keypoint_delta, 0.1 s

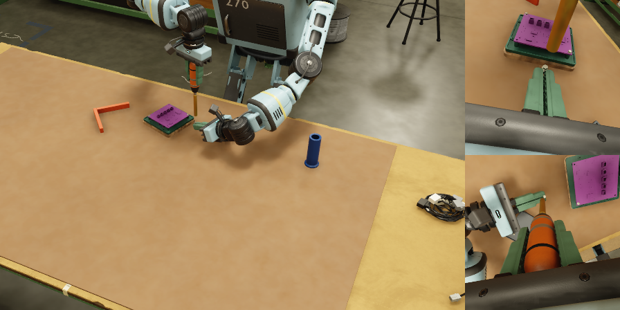R -108 920 1494, 0 100 0, -75 0 66, 31. L -103 1107 1490, -70 37 61, 65 -1 76, 2. Base. Camera 1161, 1 64 77, 100 -2 0

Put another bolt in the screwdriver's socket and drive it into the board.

R500499500478500520524500480 L498500502496500496502500503
